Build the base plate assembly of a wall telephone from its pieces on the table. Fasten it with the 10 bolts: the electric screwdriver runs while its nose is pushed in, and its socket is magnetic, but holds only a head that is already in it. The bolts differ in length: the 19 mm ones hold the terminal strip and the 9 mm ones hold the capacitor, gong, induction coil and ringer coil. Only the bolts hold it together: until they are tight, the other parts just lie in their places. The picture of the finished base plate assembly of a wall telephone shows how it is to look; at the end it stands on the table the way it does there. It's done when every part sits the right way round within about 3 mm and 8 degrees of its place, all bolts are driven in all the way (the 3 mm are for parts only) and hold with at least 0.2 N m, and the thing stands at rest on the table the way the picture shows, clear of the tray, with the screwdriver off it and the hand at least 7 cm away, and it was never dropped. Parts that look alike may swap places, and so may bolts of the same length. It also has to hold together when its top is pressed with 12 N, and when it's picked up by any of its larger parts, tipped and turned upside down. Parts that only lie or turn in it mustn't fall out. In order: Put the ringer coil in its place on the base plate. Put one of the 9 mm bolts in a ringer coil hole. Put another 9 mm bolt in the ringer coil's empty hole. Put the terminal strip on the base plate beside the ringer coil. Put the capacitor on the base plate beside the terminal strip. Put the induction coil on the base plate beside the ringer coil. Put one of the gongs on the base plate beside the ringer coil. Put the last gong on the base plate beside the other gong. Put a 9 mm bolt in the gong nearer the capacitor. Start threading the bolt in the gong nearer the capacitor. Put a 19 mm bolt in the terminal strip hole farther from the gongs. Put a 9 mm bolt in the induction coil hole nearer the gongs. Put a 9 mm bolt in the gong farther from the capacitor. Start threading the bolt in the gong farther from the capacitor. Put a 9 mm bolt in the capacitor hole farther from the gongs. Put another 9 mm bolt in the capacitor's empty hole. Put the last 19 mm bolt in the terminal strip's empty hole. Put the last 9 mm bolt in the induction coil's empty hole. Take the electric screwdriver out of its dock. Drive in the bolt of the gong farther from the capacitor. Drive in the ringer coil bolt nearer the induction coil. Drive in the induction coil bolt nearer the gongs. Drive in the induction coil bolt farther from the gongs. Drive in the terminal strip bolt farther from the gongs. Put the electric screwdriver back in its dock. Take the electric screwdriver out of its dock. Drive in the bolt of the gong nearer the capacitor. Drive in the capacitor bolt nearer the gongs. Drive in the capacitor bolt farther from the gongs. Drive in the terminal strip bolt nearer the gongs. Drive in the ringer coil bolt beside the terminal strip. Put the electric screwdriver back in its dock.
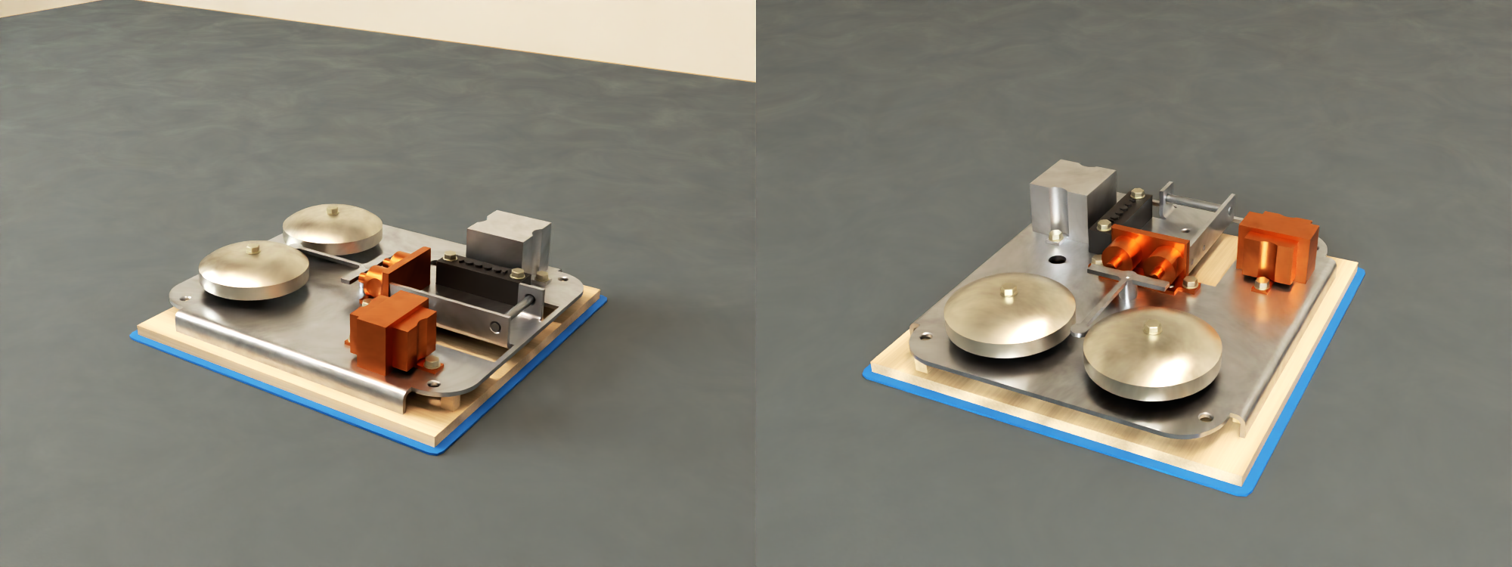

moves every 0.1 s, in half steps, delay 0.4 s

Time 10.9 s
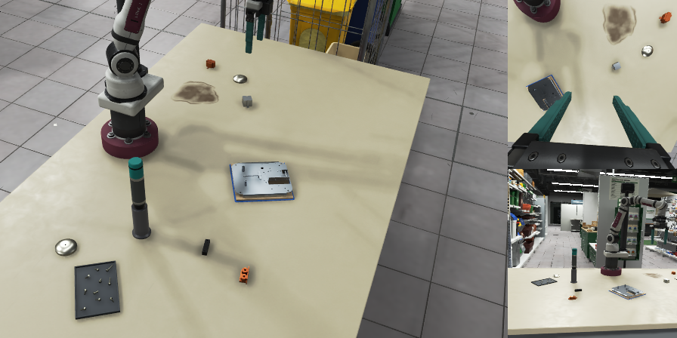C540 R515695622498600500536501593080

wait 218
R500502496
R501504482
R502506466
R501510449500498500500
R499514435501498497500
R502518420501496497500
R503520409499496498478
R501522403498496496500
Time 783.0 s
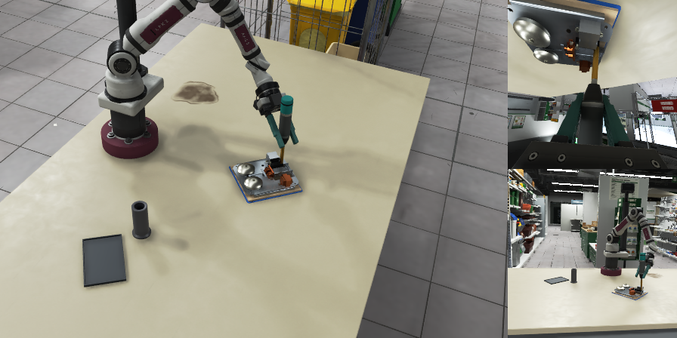C540 R542738560537558427590498544033

hold
hold
hold
R496510495505502491500
R493510494
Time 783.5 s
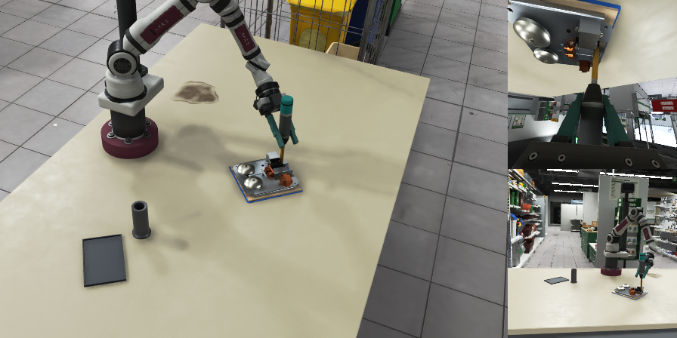C540 R542738560537558427590498544033

R493512494506500489500
hold
hold
hold
hold
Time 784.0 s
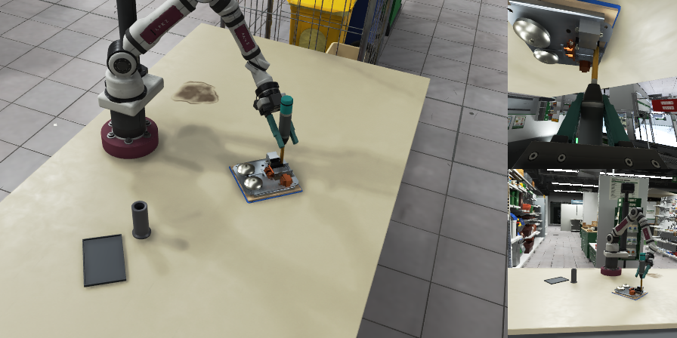C540 R542738560537558427590497544033

hold
hold
hold
hold
hold
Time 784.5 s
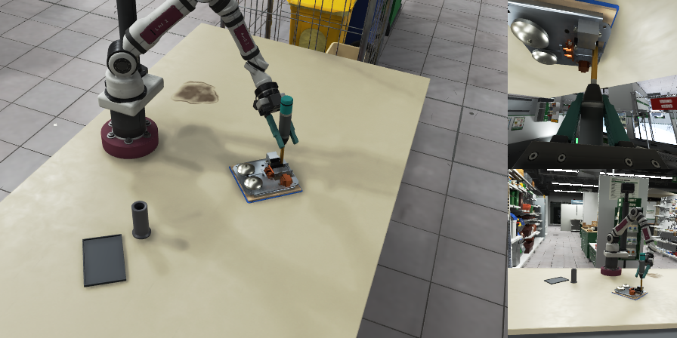C540 R542738560539558428590495544033

hold
hold
hold
hold
hold
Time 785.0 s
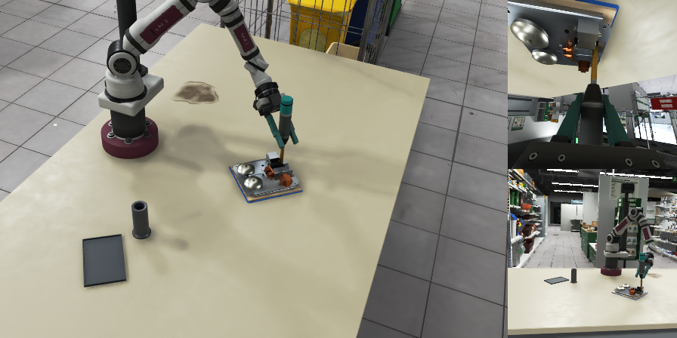C540 R542738560539558428590495544033

hold
hold
hold
hold
hold
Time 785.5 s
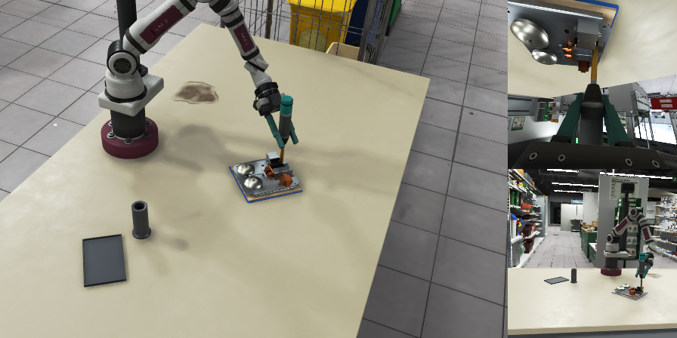C540 R542738560539558428590495544034

hold
hold
hold
hold
hold
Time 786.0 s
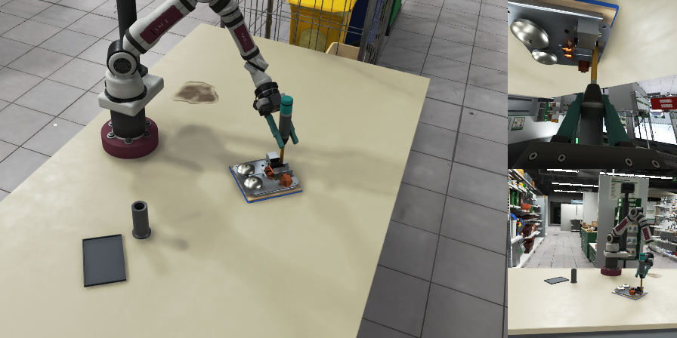C540 R542738560539558428590495544034

hold
hold
hold
hold
hold
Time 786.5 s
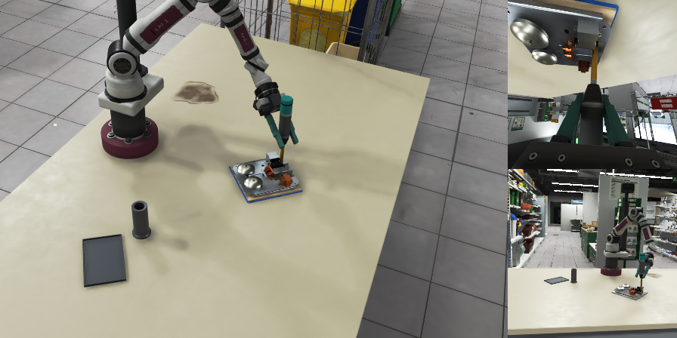C540 R542738560539558428590495544034

hold
hold
hold
hold
hold
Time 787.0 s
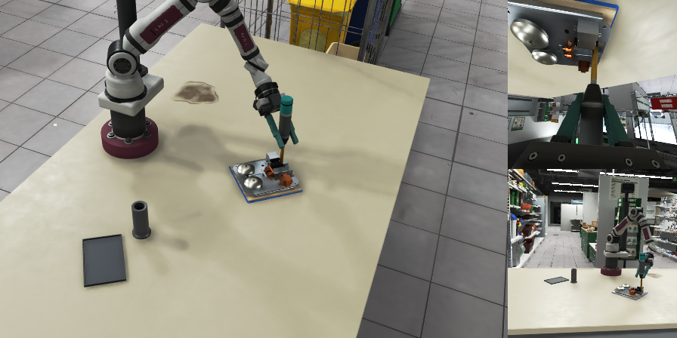C540 R542738560539558428589495544034

hold
hold
hold
hold
hold
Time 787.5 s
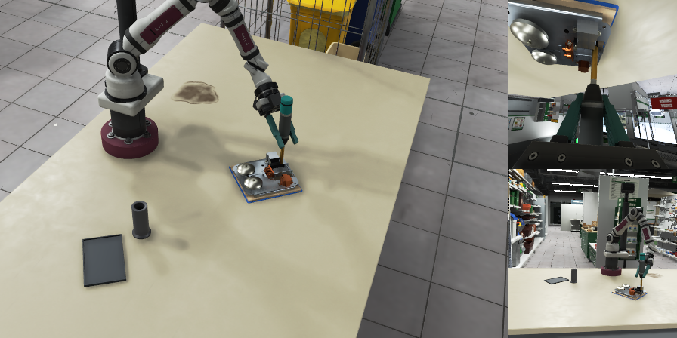C540 R542738560539558428589495544034

hold
hold
hold
hold
hold
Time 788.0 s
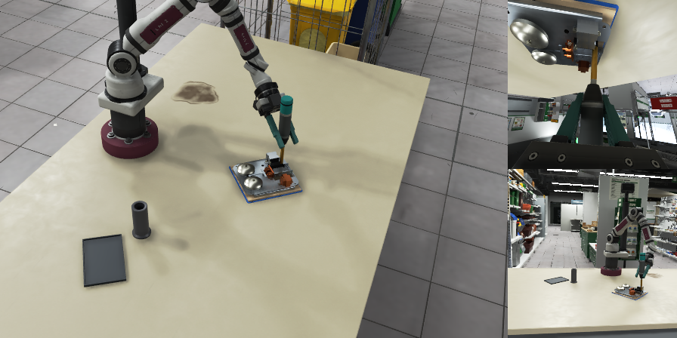C540 R542738560539557428590495544034

hold
hold
hold
hold
hold
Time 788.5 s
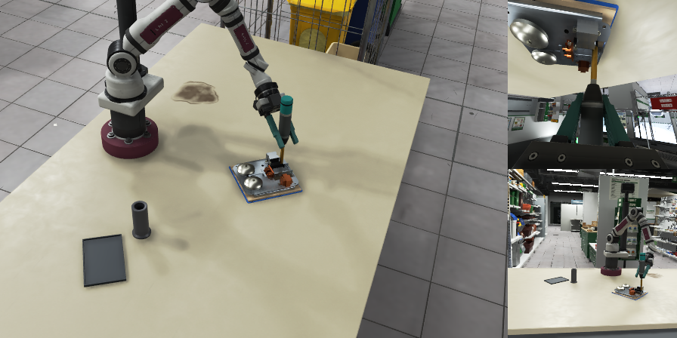C540 R542738560539557428590495544034

hold
hold
hold
hold
hold
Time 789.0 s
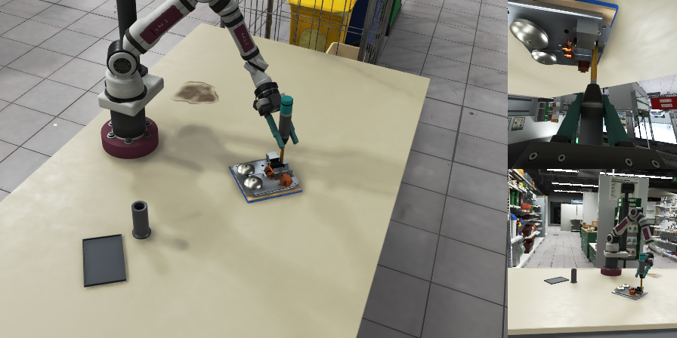C540 R542738560539558428590495544034

hold
hold
hold
hold
hold
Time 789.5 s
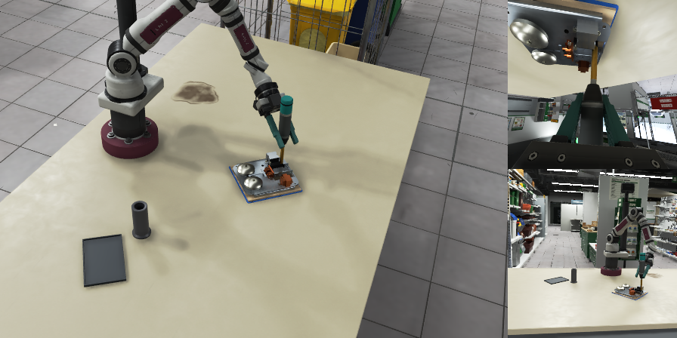C540 R542738560539557428590495544034

hold
hold
hold
hold
hold
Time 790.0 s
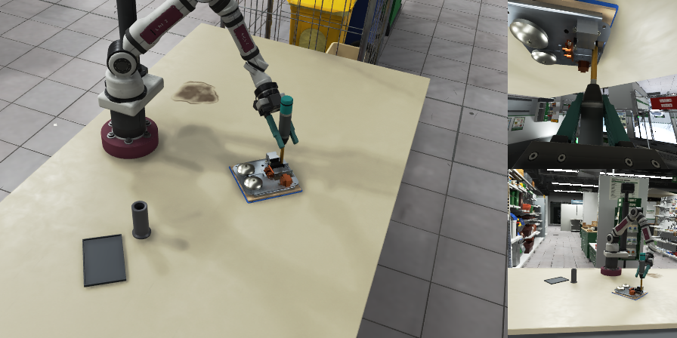C540 R542738560539557428590495544034

hold
R493510494503502497500
R494508496
R497506497502500499500
R497504499501500502500
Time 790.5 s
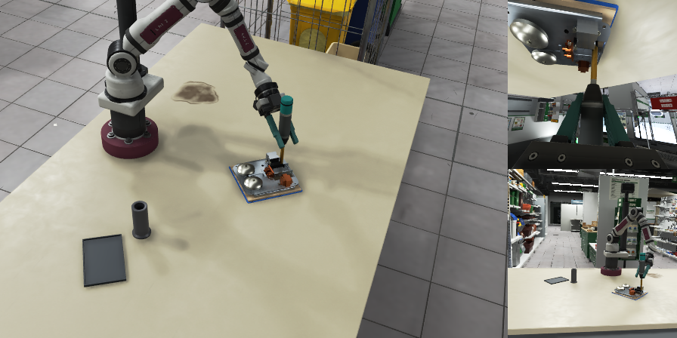C540 R542738560539557428590495544034

R499502498
R500500500501500502500
R500498500501500502500
R500498500499500503500
R501498502500500504500
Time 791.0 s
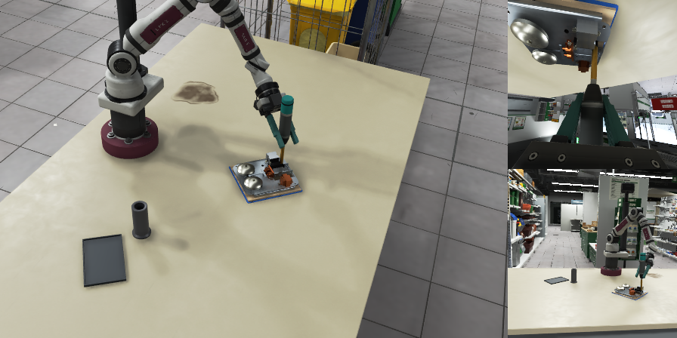C540 R542738560538557427590496544034

hold
R503500501499500503500
R503500501499500503500
hold
hold
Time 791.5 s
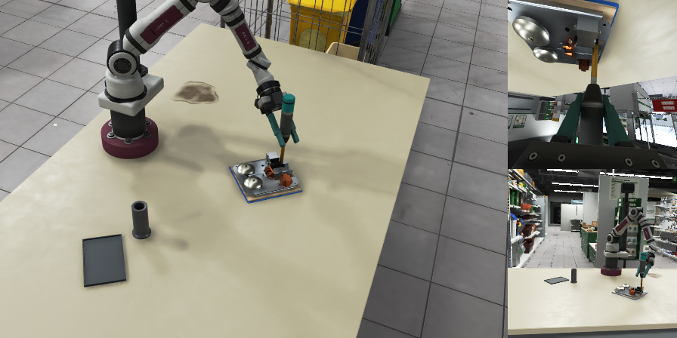C540 R543737560536558427590498543033

hold
hold
hold
hold
hold
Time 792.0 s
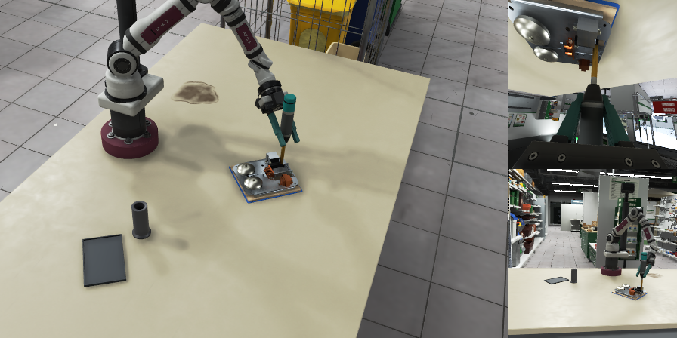C540 R543737560536558427590500543033

hold
hold
hold
hold
hold
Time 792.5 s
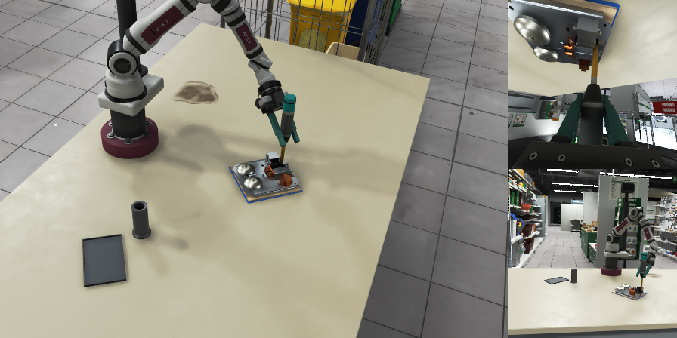C540 R543737560535558427590500543033

R500498500500500500500
hold
hold
hold
hold
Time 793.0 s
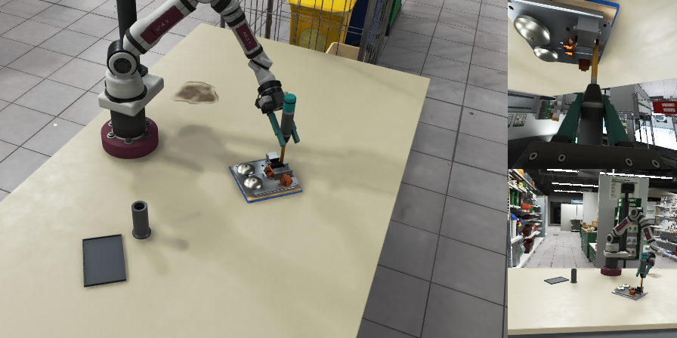C540 R543737560535558427590500543033

hold
hold
hold
hold
hold
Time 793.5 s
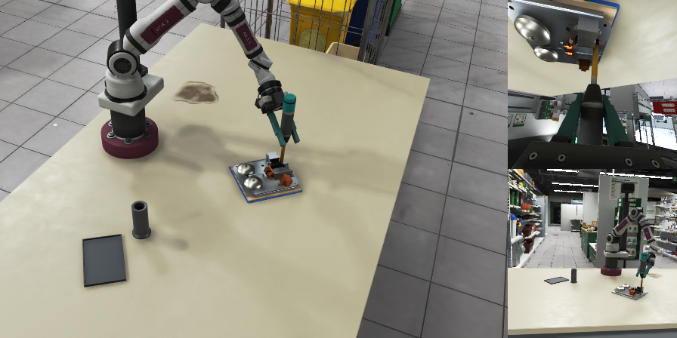C540 R543737560535558427590500544033

hold
hold
hold
hold
hold
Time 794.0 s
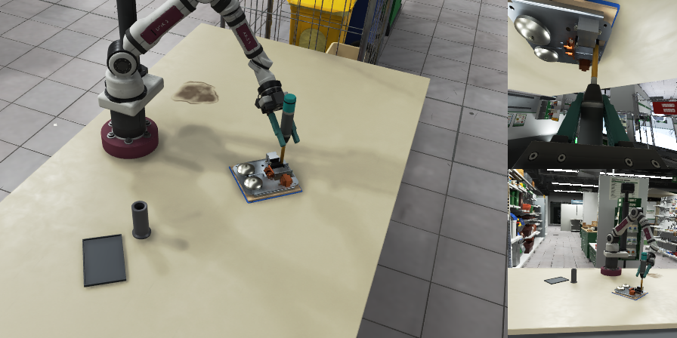C540 R543737560535558427590500544033

hold
hold
hold
hold
hold
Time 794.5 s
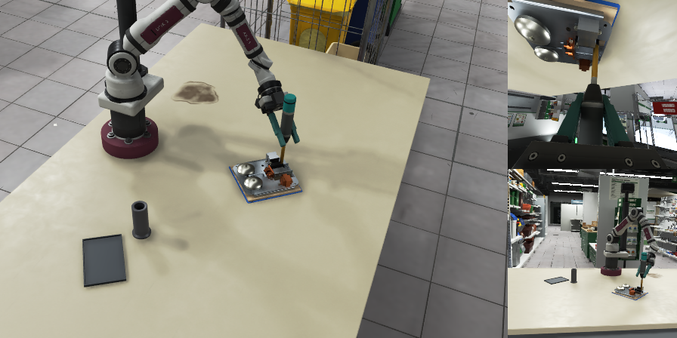C540 R543737560535558427590500544033

hold
hold
hold
hold
hold
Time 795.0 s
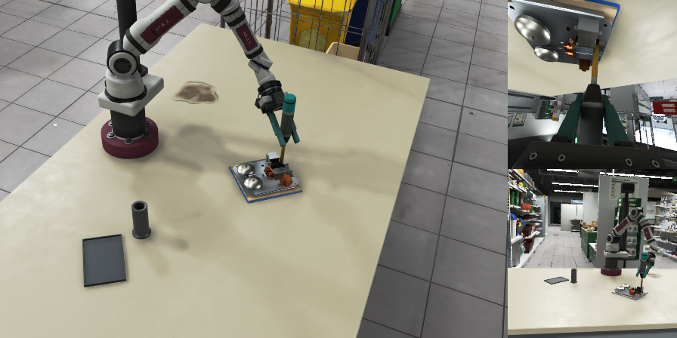C540 R543737560535558427590500544033

hold
hold
hold
hold
hold
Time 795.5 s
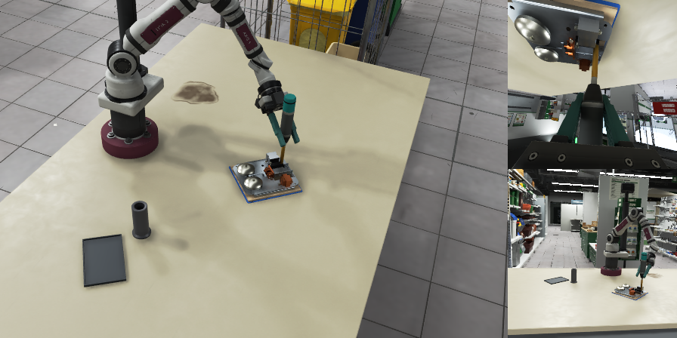C540 R543737560535558427590500544033

hold
hold
hold
hold
hold
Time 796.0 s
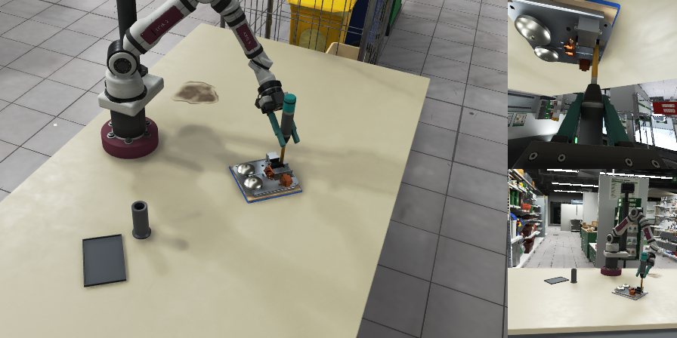C540 R543737560535558427590501543033

hold
hold
hold
hold
hold
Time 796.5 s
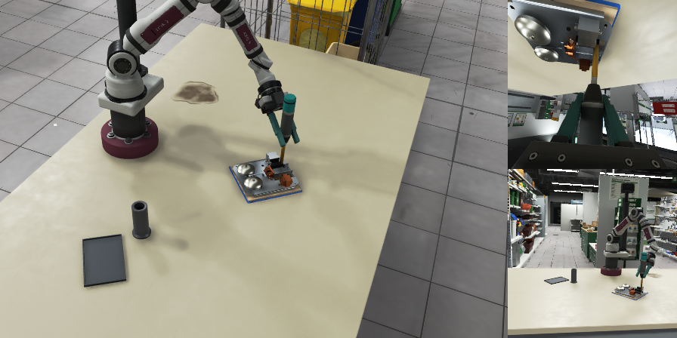C540 R543737560535558427590501544033

hold
hold
hold
hold
hold
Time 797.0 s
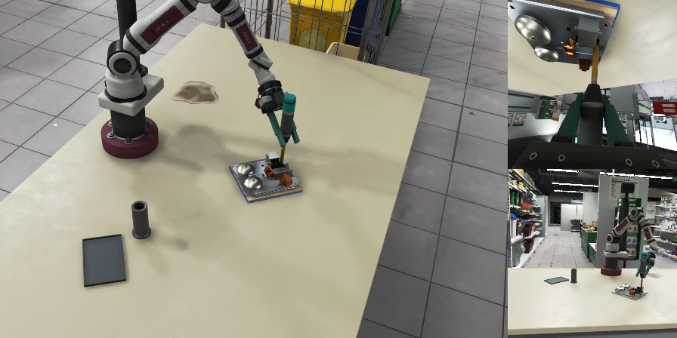C540 R543737560535558427590501544033

hold
hold
hold
hold
hold
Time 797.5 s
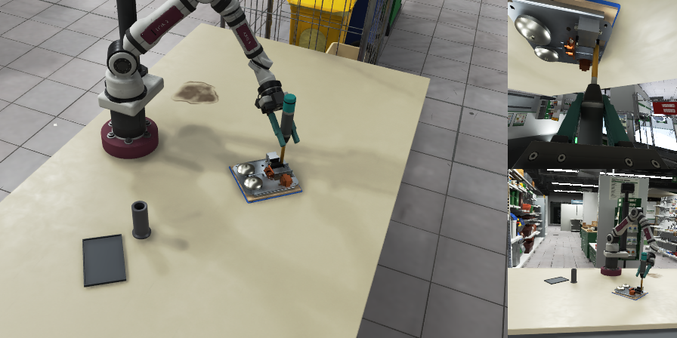C540 R543737560535558426590501544033

hold
hold
hold
hold
hold
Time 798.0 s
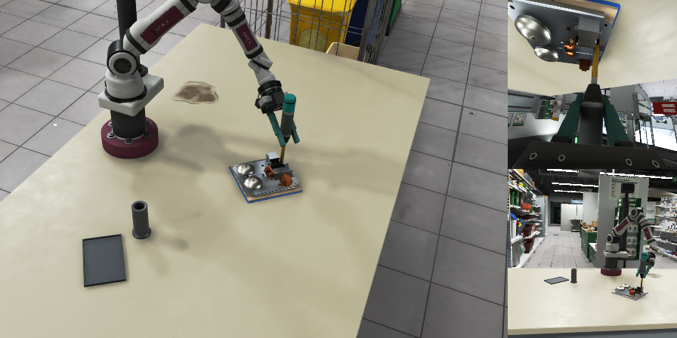C540 R543737560535558426590501544033

hold
hold
hold
hold
hold
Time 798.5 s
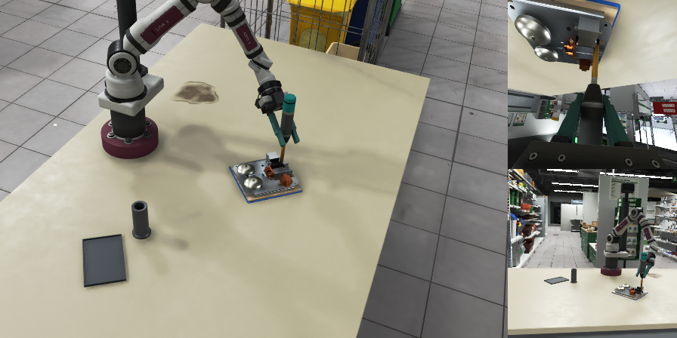C540 R543737560535558426590501544033

hold
hold
hold
hold
hold
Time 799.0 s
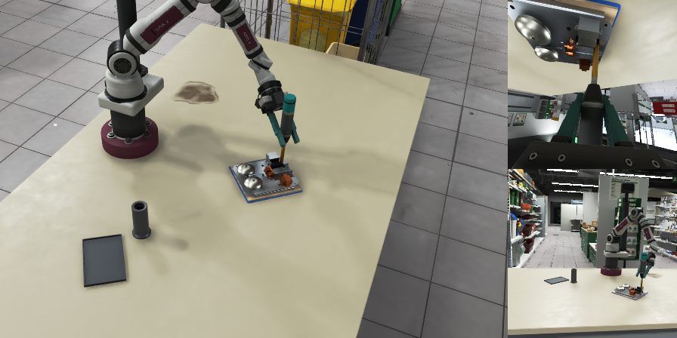C540 R543737560535558426590501544033

hold
hold
hold
hold
hold
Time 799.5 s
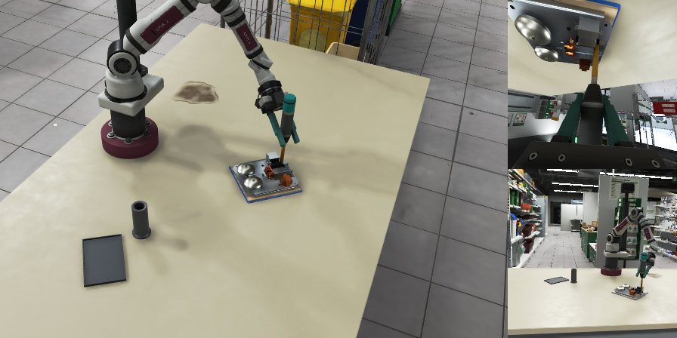C540 R543737560535558426590501544033

hold
hold
hold
hold
hold
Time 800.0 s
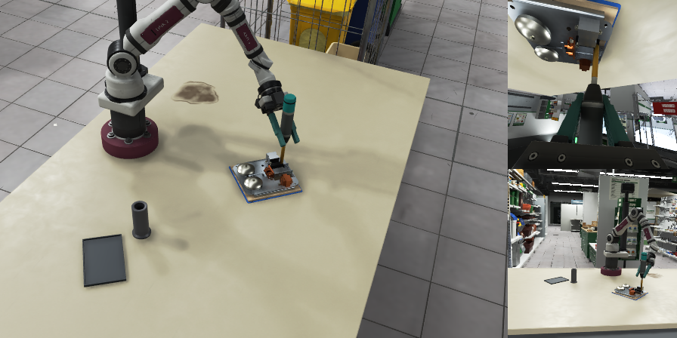C540 R543737560535558426590501544033

hold
hold
R501496502
R503494501
hold
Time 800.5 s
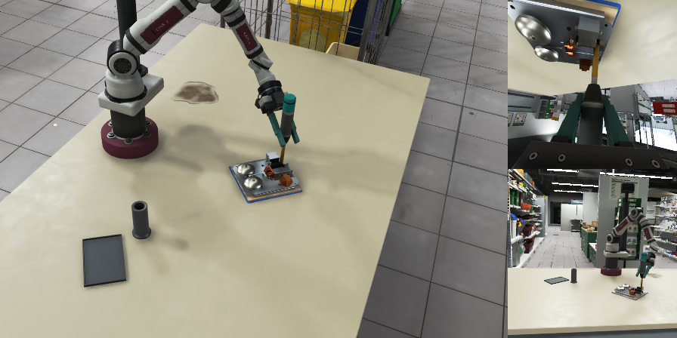C540 R543737560535558426590501544033

R501492502
hold
hold
R501492502
R501490502
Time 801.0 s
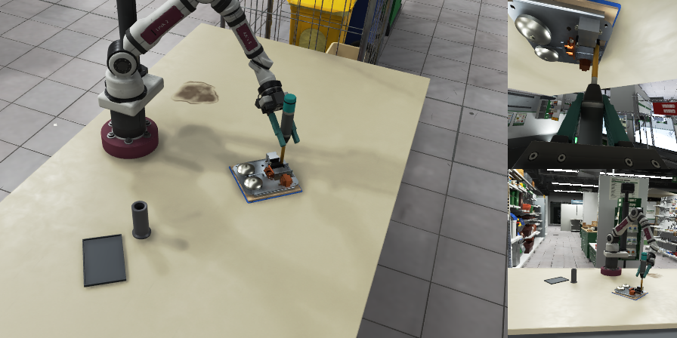C540 R543737560535558426590501544033

hold
hold
hold
hold
hold
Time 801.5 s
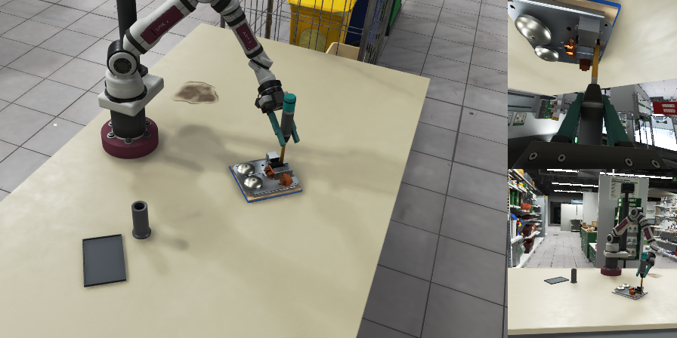C540 R543736560535558426590501544033

hold
hold
hold
hold
hold
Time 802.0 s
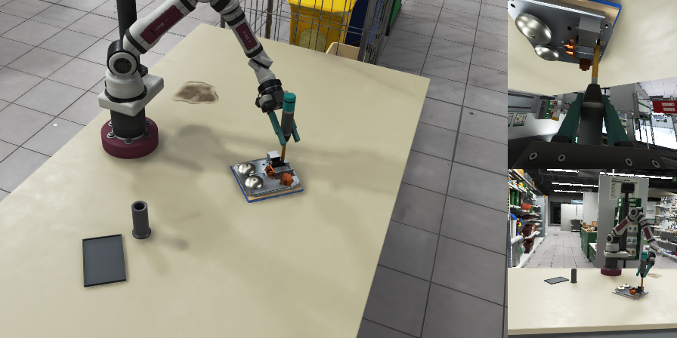C540 R543736560536558426590500543033

hold
hold
hold
hold
hold
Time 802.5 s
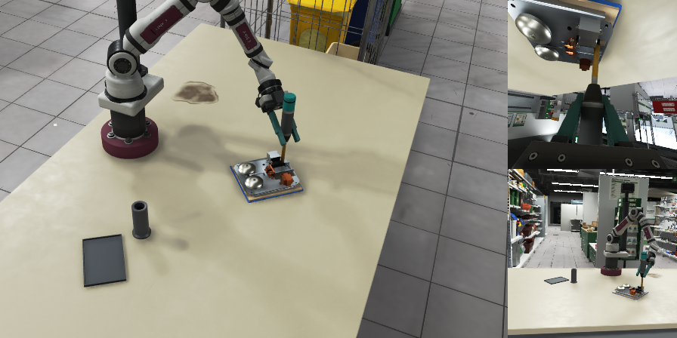C540 R543736560536558427590500543033

hold
hold
hold
hold
hold
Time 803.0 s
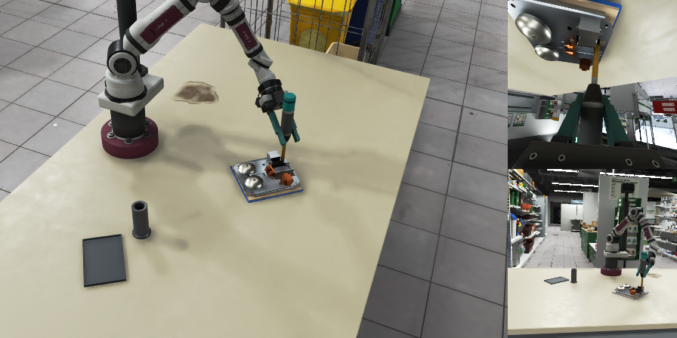C540 R543736560536558427590500543033

hold
hold
hold
hold
hold
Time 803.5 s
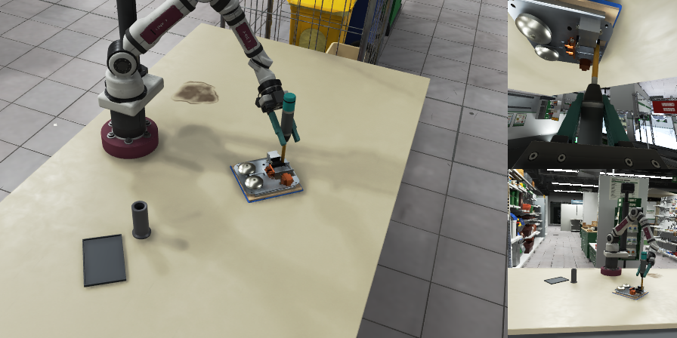C540 R543736560536558427590500543033

hold
hold
hold
hold
hold
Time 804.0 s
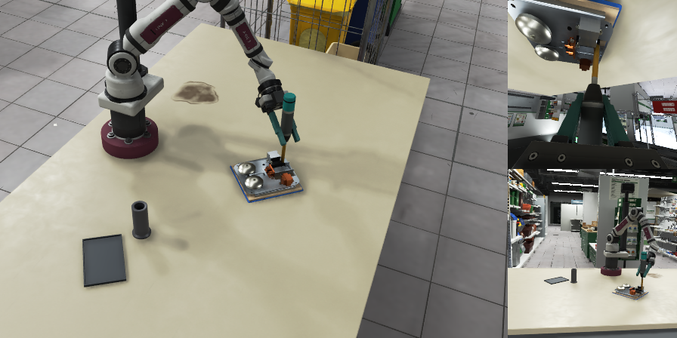C540 R543736560536558427590500544033

hold
hold
hold
hold
hold
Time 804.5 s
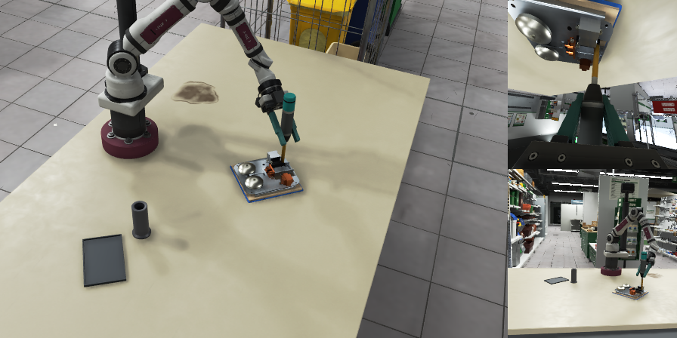C540 R543736560536558427590500544033

hold
hold
hold
hold
hold
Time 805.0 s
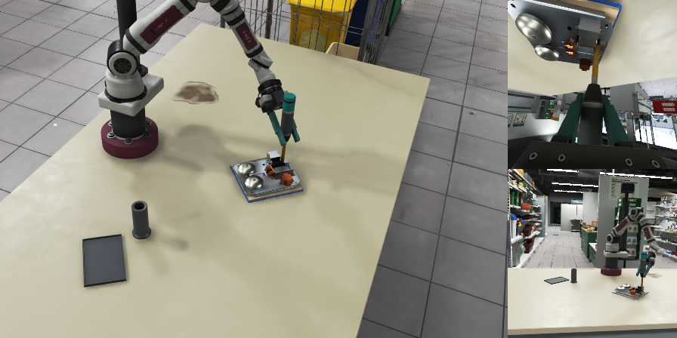C540 R543736560536558427590500543033

hold
hold
hold
hold
hold
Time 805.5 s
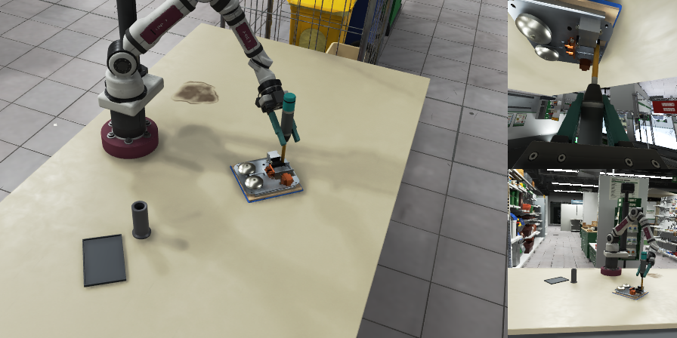C540 R543736560536558427590500543033

hold
hold
hold
hold
hold
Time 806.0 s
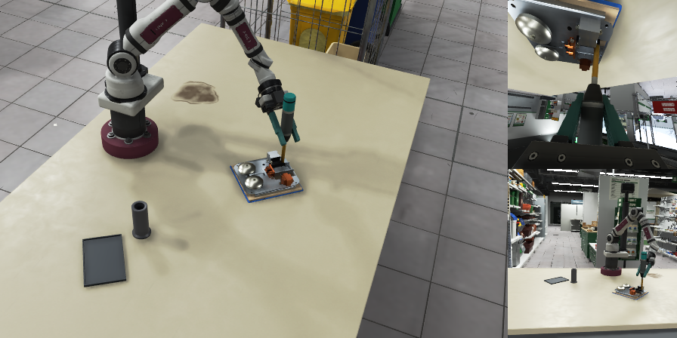C540 R543736560536558427590500544033

hold
hold
hold
hold
hold
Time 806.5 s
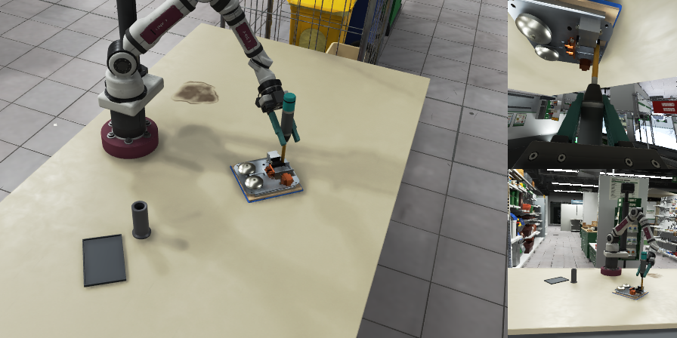C540 R543736560536558427590500543033

hold
hold
hold
hold
hold
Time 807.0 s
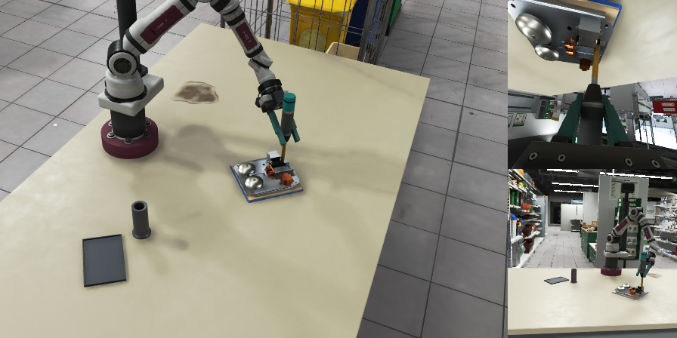C540 R543736560536558427590500543033

hold
hold
hold
hold
hold
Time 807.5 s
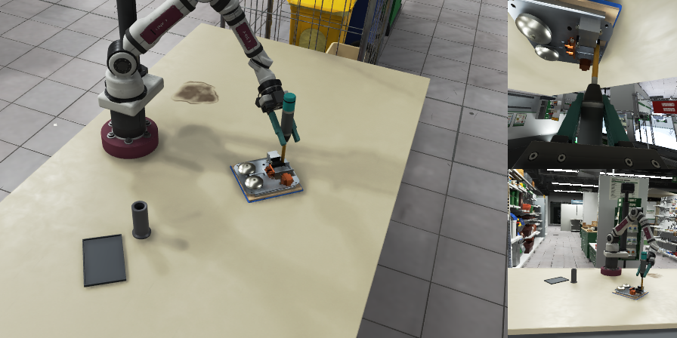C540 R543736560536558427590500543033

hold
hold
hold
hold
hold
